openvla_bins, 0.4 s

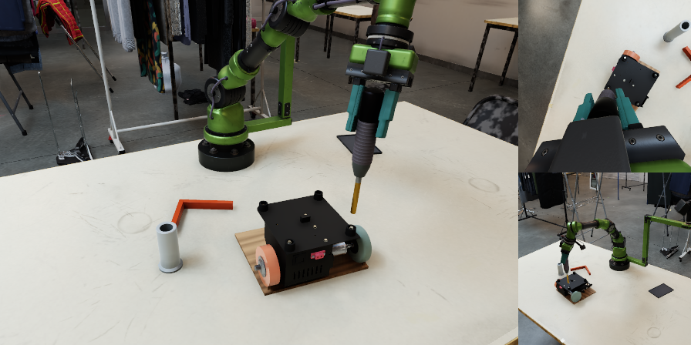R 173 -73 643, -19 96 19, -86 -26 45, 38. Camera 557, 2 -87 -49

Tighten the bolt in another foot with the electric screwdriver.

129 143 137 128 128 128 77
